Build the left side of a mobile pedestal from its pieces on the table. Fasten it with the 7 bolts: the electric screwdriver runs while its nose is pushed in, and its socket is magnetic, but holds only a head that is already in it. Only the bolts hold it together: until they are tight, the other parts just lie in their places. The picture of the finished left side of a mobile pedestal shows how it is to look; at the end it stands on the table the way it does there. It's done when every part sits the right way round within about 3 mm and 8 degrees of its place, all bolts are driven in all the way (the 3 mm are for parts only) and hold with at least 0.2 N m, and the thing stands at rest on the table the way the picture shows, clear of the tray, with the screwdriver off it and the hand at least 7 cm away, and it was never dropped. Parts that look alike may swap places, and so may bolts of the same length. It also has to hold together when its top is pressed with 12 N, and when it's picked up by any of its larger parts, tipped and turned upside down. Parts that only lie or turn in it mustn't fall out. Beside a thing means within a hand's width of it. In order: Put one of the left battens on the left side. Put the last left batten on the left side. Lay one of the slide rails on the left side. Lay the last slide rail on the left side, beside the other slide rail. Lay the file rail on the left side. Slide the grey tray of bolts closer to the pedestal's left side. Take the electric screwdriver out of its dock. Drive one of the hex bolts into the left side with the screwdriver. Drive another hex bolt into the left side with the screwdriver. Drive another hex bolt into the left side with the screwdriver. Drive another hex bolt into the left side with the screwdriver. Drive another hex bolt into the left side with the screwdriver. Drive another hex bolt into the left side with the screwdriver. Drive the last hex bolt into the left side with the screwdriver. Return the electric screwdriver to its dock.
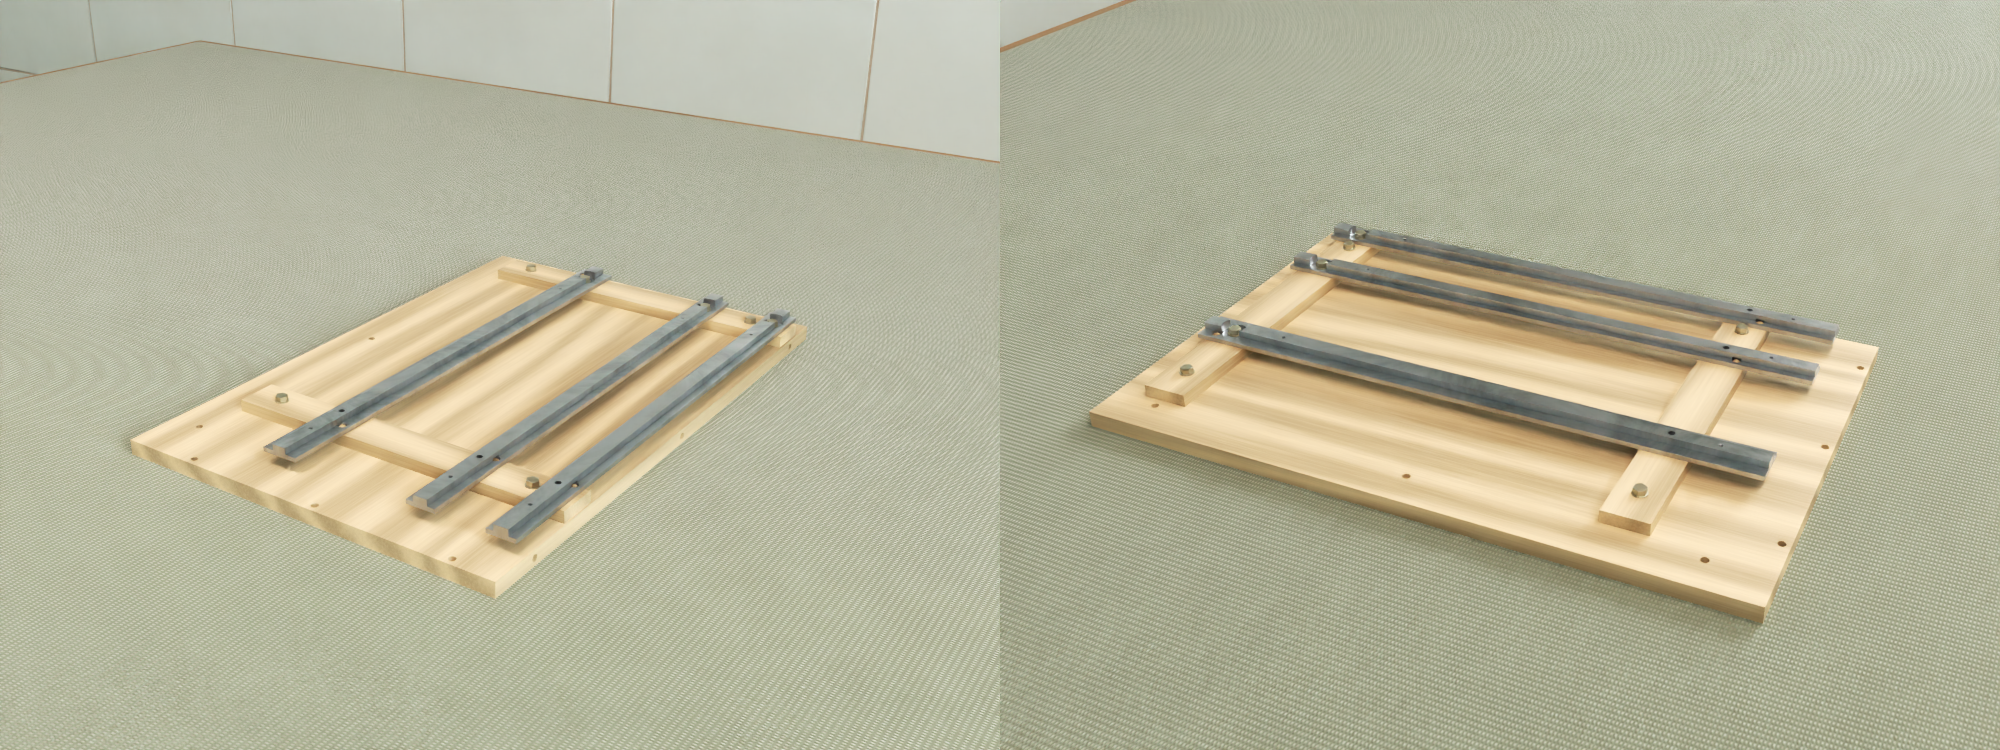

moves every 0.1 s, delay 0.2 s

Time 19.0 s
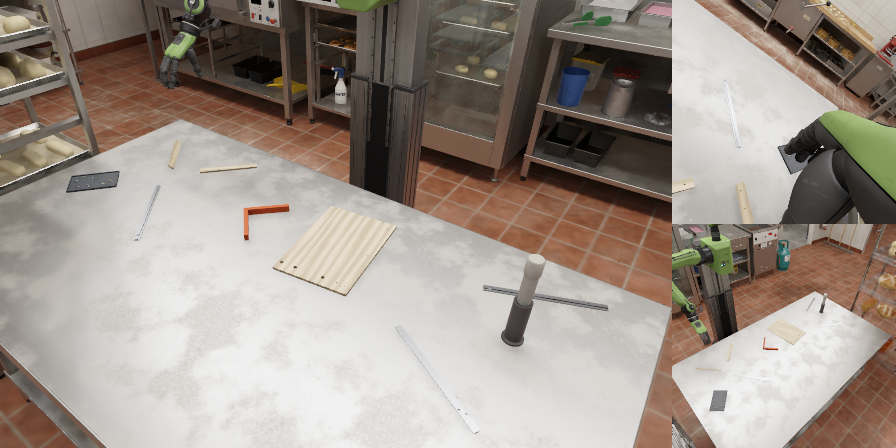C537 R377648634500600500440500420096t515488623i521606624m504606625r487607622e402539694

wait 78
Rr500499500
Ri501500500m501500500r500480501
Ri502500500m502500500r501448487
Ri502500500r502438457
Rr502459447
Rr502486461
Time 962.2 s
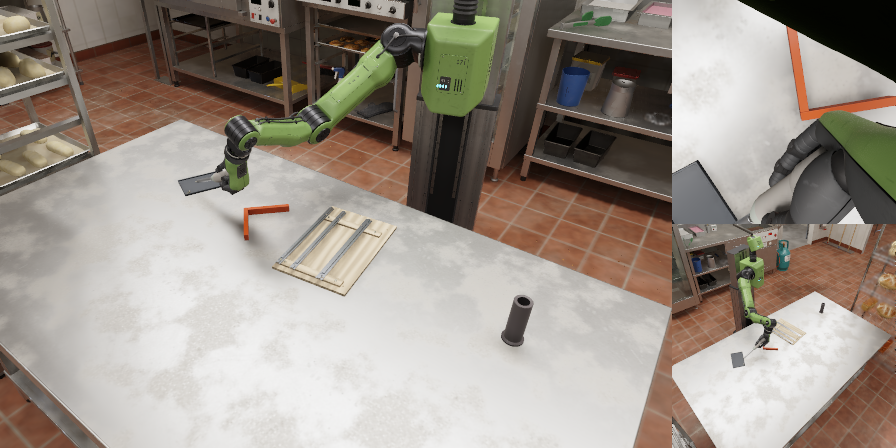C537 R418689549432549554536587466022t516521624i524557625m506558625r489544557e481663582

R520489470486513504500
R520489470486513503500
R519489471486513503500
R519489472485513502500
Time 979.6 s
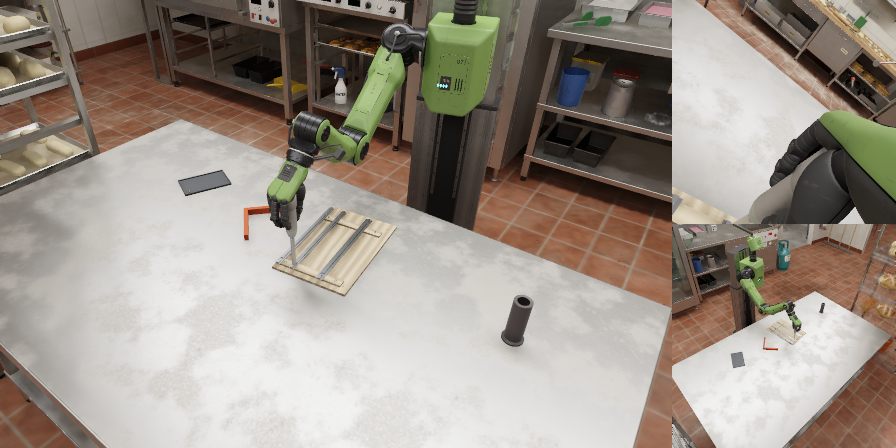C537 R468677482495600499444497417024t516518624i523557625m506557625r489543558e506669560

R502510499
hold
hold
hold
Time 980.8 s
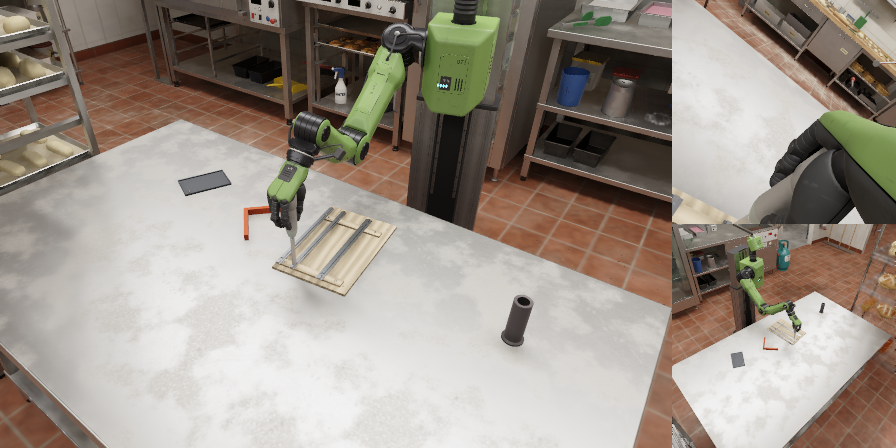C537 R468677482495600499444497417023t516519624i523557625m506557625r489543558e506669560

R501503499
R501501499
R501500499
R501499499
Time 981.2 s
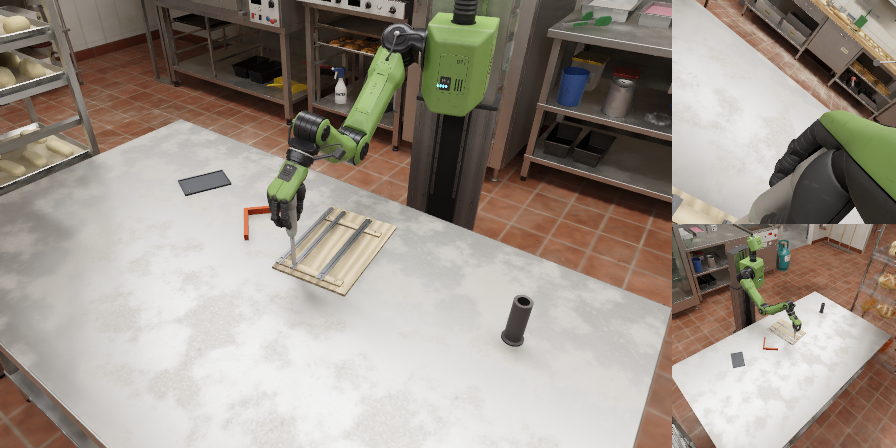C537 R468677482496600500444497417022t516519624i523557625m507557625r489543557e506668560

hold
R500500500
R500499501500501500500
hold
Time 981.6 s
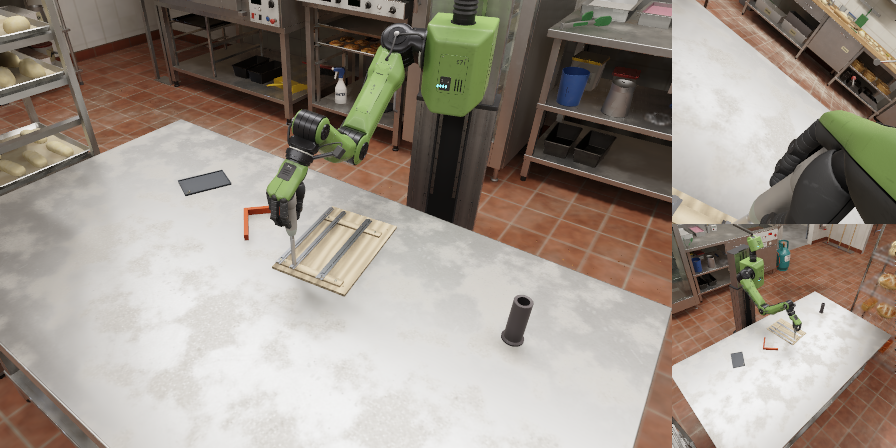C537 R468676482496600500444498417022t516519624i523557625m507557625r489543557e506668560

R501499499500500500500t501521495
R503498498500499500500
R504498498
hold
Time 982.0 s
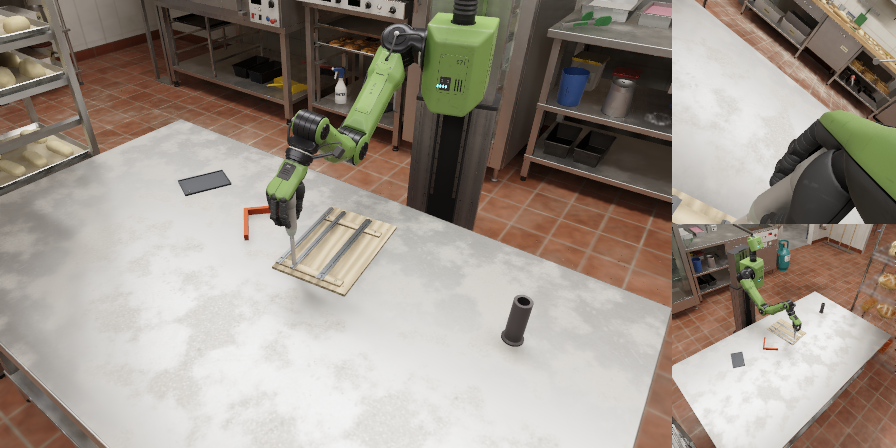C537 R468676482496600500444498417022t516520624i523557625m507557625r489543558e506668560

R502497499
R500497500
R499496501500501500500t501521495
hold
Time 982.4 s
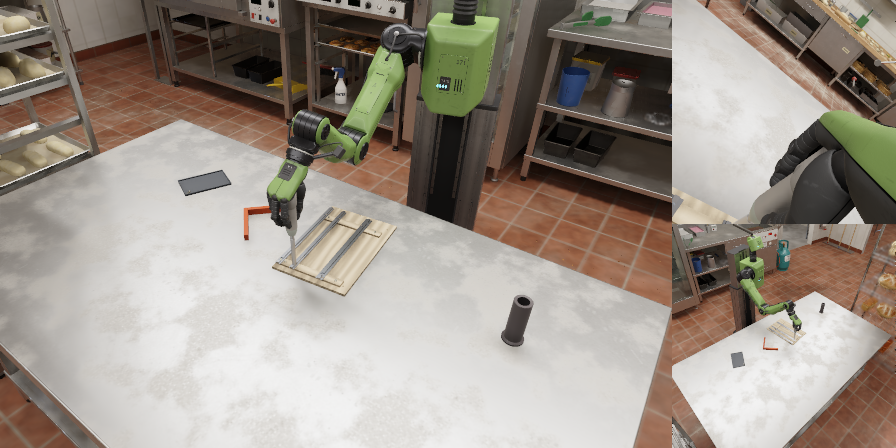C537 R468676482496600500444498417022t516520624i523557625m507557625r489543558e506668560

R502496500
R503497499t500521495
R504498498500499500500i499492497
hold
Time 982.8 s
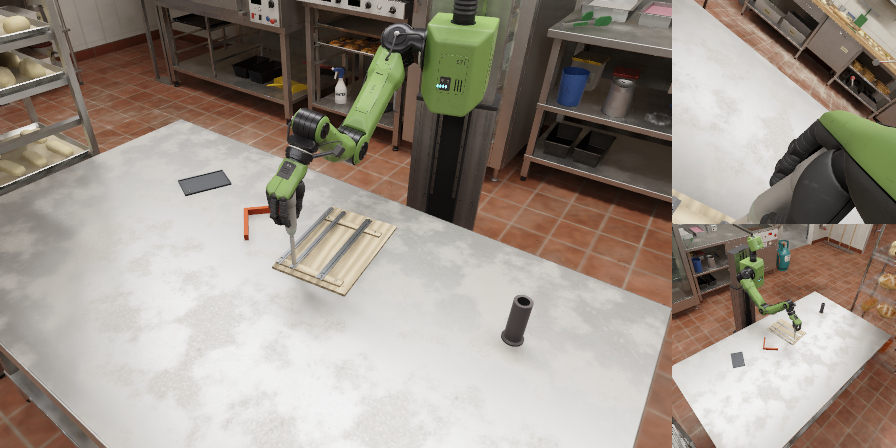C537 R468675482496600500444498417022t516520624i523557625m507557625r489543558e506668559

R502498500
R500498501
hold
hold
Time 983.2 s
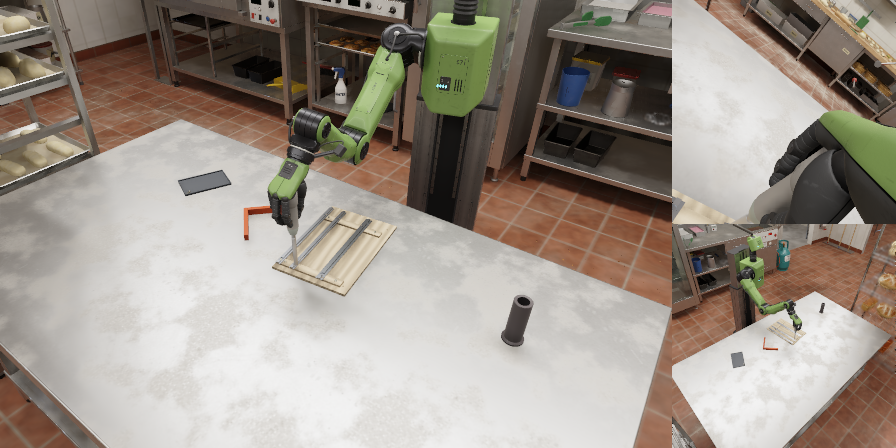C537 R469675482496600500444498417022t516520624i524557625m507557625r489543558e506667559

hold
hold
hold
hold
hold
Rt499521495
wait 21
R500498500
R500493500
R500486501t499521495
R501478501
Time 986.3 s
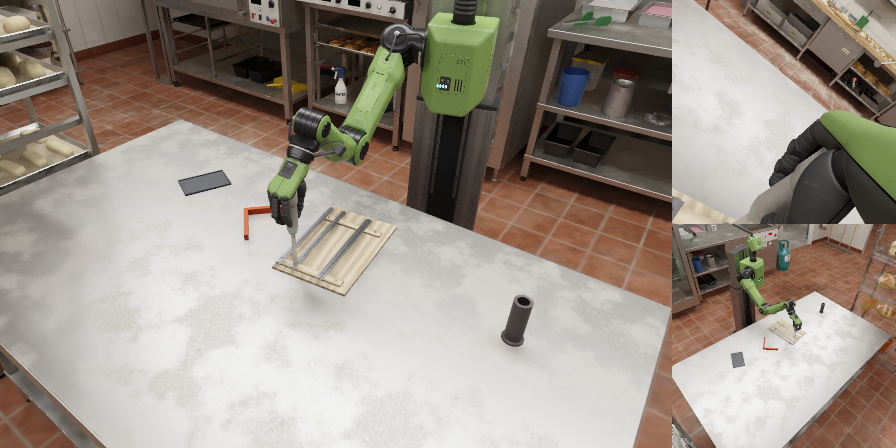C537 R469675482496600500444498417022t516520624i524557625m507557625r489543558e506667559

R501474501
R501475500
R500479500
R500488500
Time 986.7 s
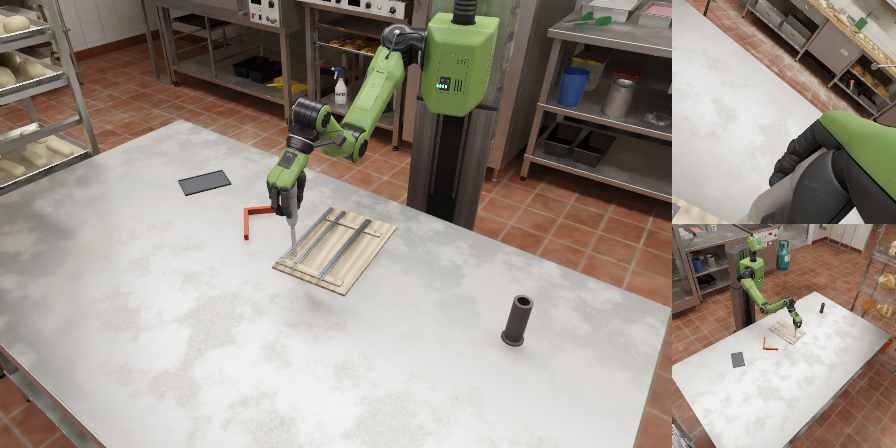C537 R469666482496600500444497417022t516520624i524557625m507557625r489543558e504662556

hold
R500499500
hold
hold
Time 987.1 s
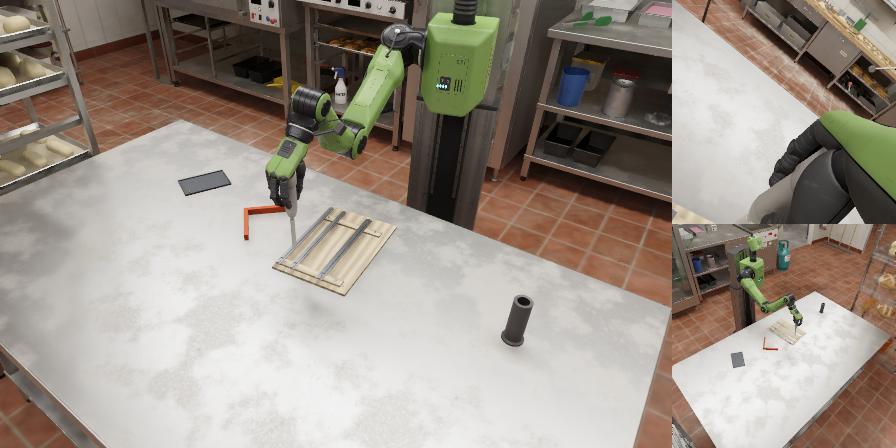C537 R469662482496600500444498417022t516520624i524557625m507557625r489543558e504661555

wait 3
B500500499
R498499503500501500500 B500500491
R491499509500503500500 B500500476
R480499519501506501500 B500500457
R473498527501509502500 B500500443
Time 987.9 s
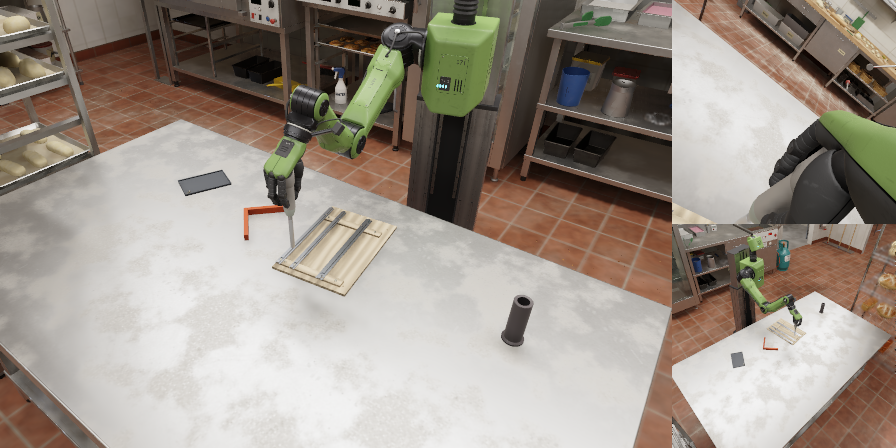C537 R464662486496600500440498420022t516520624i524557625m507557625r489543558e501661558

R475498529501509502500 B500500435
R483498523502507502500 B500500435
R493498512 B500500441
R502499499500499500500t499521495 B500500452
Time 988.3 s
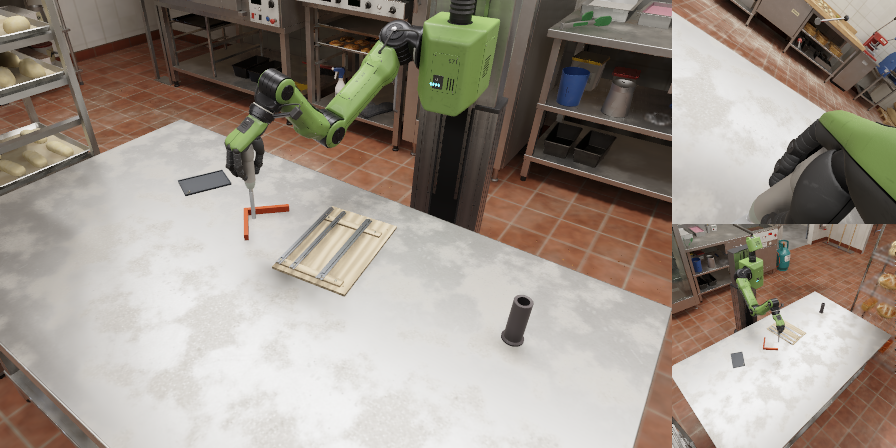C537 R434662523494600504420497440022t516520624i524557625m507557625r489543558e487662582

R510499485499496499500 B500500469
R516499473499493498500 B500500487
R519499466498491498500
R517499469498492499500
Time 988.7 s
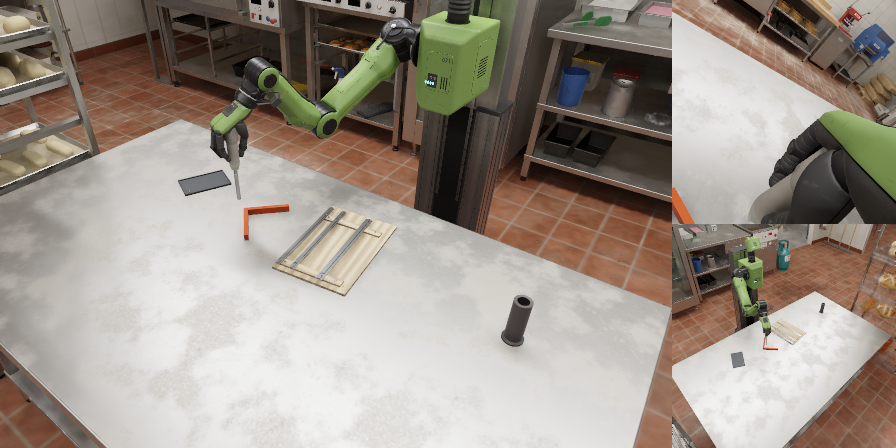C537 R428662534495600503417498445022t516520624i524557625m507557625r489543558e486662589

R512499480499495499500
R506498491499497500500
hold
hold
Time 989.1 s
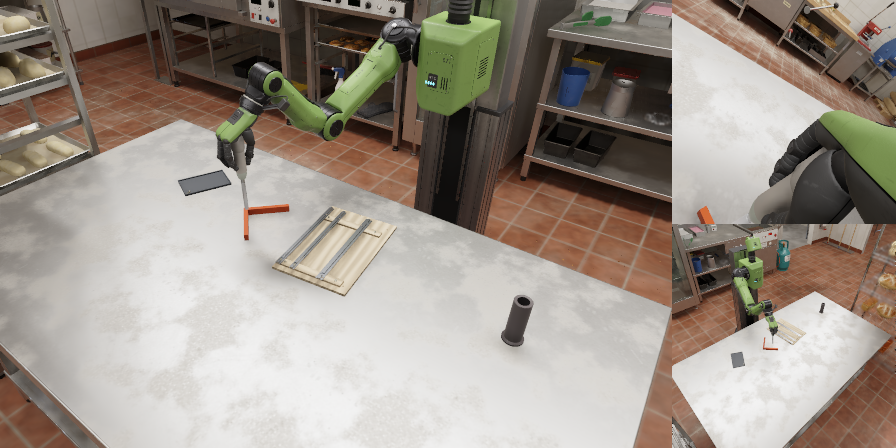C537 R434662524496600501422498438022t516520624i524557625m507557625r489543558e489661583

hold
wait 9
R499499501500501500500
R498500504499503500500
R496502506498504500500
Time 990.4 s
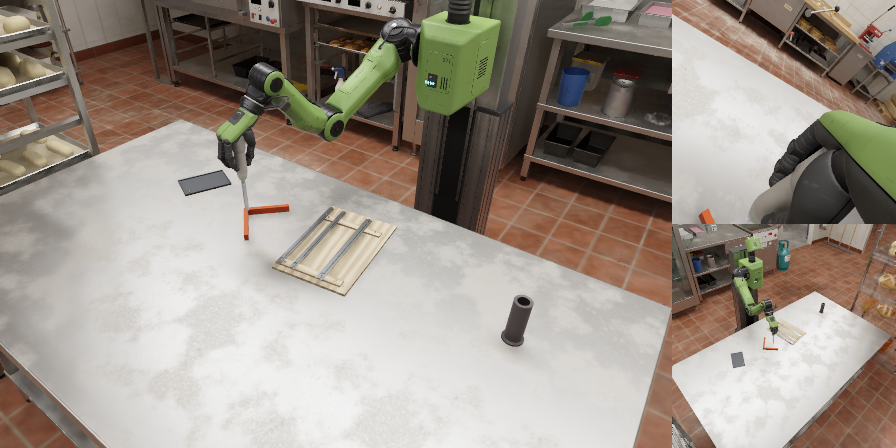C537 R434662524496600501422497437022t516520624i524557625m507557625r489543558e489661583

R496502507498504501500
R496502507497505501500
R495503508496507500500
R493505512495509500500
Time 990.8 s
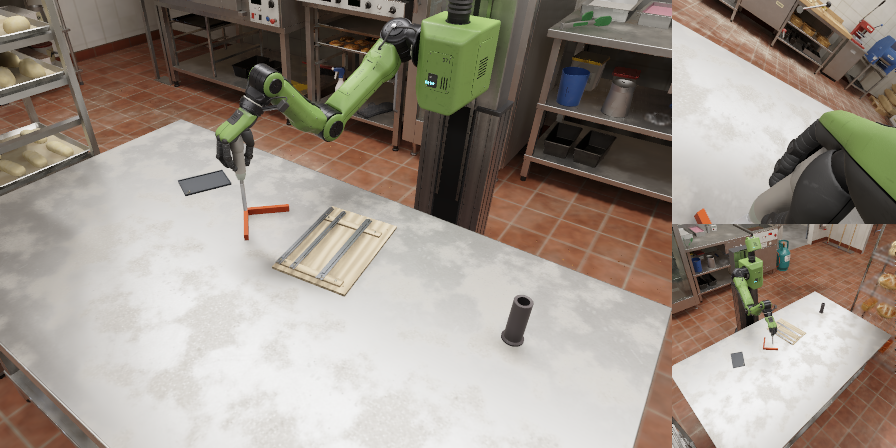C537 R432663526496600498419495442022t516520624i524557625m507557625r489543558e489663586

R490506516494512500500
R488507520492514500500
R488508522491515501500
R488509524491516501500
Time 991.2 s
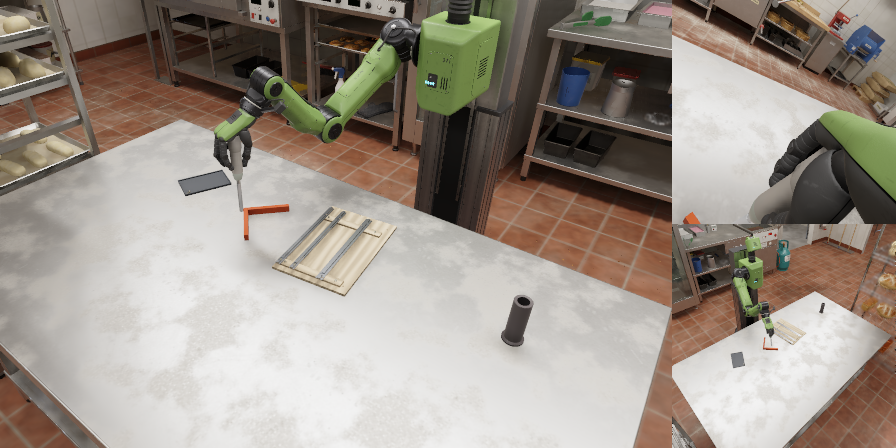C537 R429666531495599491411491455022t516520624i524557625m507557625r489543557e488667593

R488510526491516501500
R488510526490516501500
R489510526490516501500
R489510526489516501500
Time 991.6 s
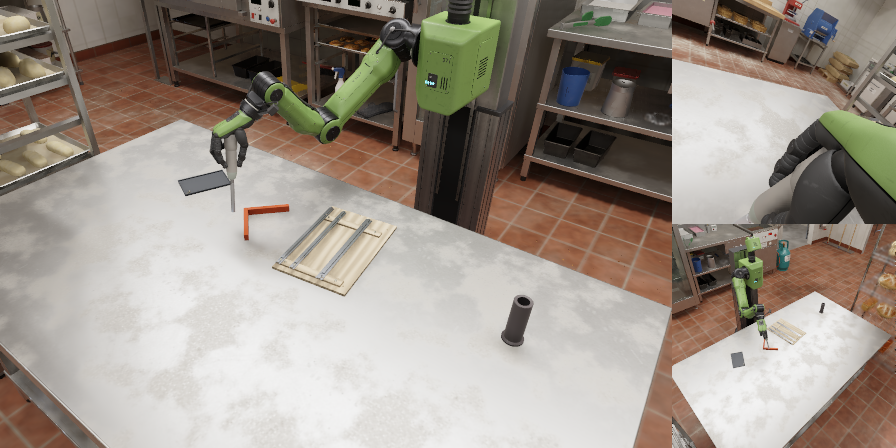C537 R423670541490597479403485478022t516520624i524557625m507557625r489543557e487673605

R491510527489515502500
R492510528489515502500
R492510529488514502500
R492510529487514502500
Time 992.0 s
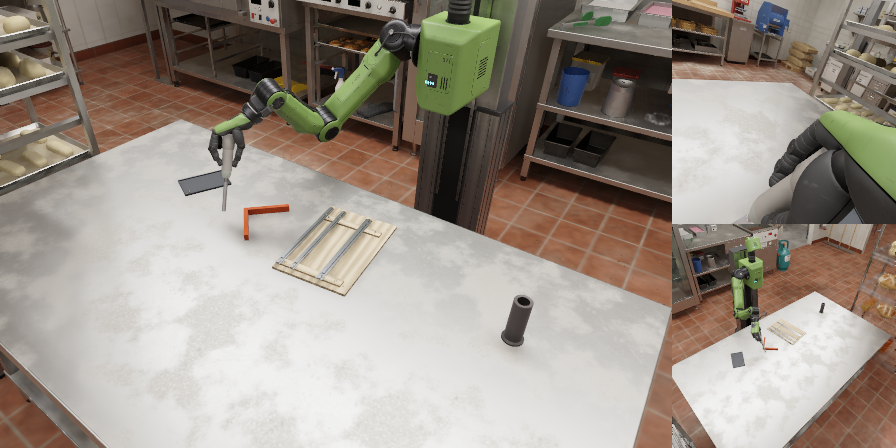C537 R418675551482592467402482503022t516520624i524557625m507557625r489543557e487678619

R492510530487513503500
R492510531487513503500
R493510532486512502500
R493511533486512502500
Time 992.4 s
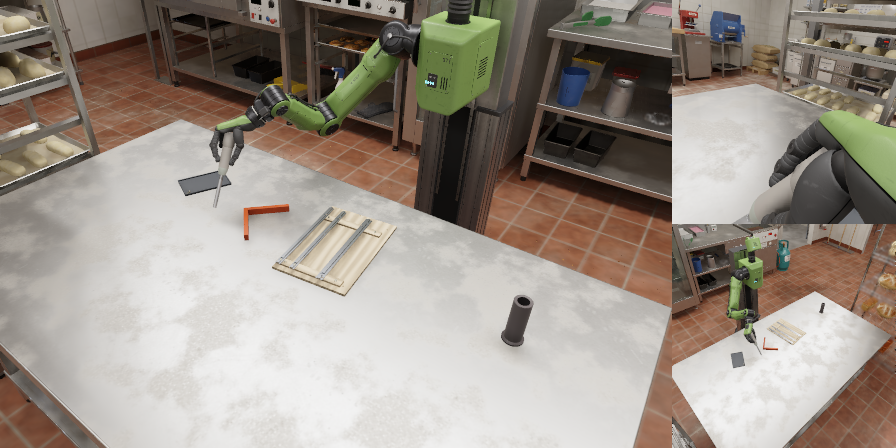C537 R414679563471584455405481526022t516520624i524557625m507557625r489543557e488679636

R492511534486511502500
R491511534486510502500
R492510534487508501500
R492510534487508501500
